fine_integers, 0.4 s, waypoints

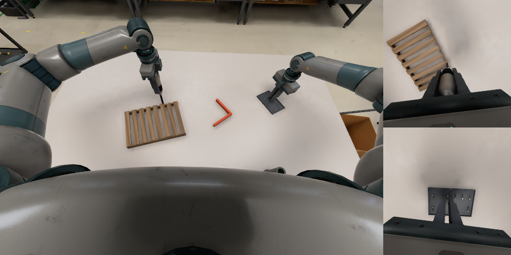R 638 -469 17, 0 0 -100, -92 -39 0, 9. L 577 178 166, 0 0 -100, 100 -4 0, 36. Base. Camera 116 0 709, 42 1 -91, 2 -100 0
63810,-46940,1676,26187,-17315,-58,943,57697,17770,16633,22613,21790,-33,3585,0,0,0

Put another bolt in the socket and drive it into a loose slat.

63842,-46915,1441,26182,-17313,-48,43,57573,17887,16251,22658,21752,96,39,28,70,3
